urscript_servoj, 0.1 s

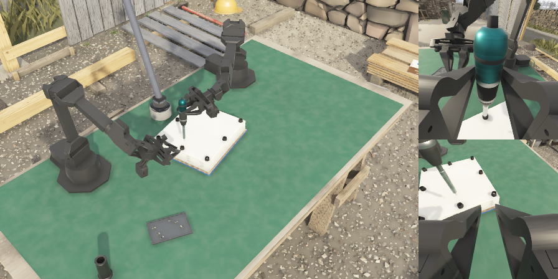R joints 13 -6 126 67 56 73, 370 -238 170, 14 82 -56, 99 -16 1, 20. L joints 55 31 70 81 48 88, 296 -131 254, -24 -94 -24, -97 25 0, 31. Camera 1256 -977 1271, -51 53 -67, 73 69 -1
servoj([0.2292, -0.1022, 2.1922, 1.1692, 0.9802, 1.2817]) # right
rq_move(177) # right
servoj([0.9621, 0.5330, 1.2197, 1.4131, 0.8392, 1.5376]) # left
rq_move(135) # left

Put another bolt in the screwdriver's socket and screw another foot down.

servoj([0.1427, -0.0723, 2.1240, 0.9829, 1.0241, 1.3973]) # right
servoj([0.9734, 0.5659, 1.2151, 1.4240, 0.8262, 1.5140]) # left
rq_move(152) # left
